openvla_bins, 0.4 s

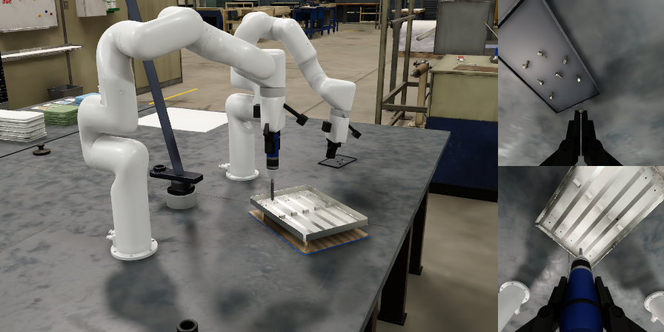R 72 -67 1583, 1 95 32, -36 30 -88, 38. L 324 -55 2051, -17 94 30, 29 33 -90, 2. Camera 1432, -1 -95 -32

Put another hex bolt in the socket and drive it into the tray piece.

128 132 129 128 128 128 3 115 134 63 129 224 126 0
